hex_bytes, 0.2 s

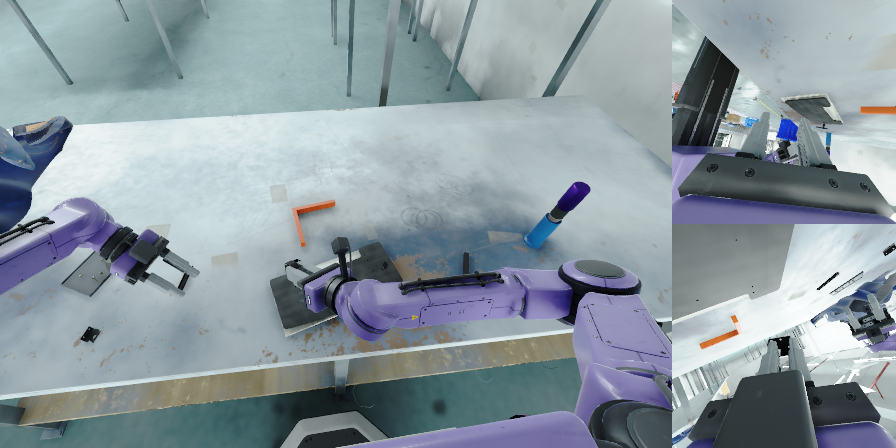R -82 550 307, -66 47 59, -74 -30 -60, 16. L -311 557 285, 73 63 -26, 31 3 95, 40. Base. Camera 683, 0 78 62, 100 0 0

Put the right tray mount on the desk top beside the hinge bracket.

7C86C77CB9BC8B8A38FFF98F6D47137C69C77BC943800800800
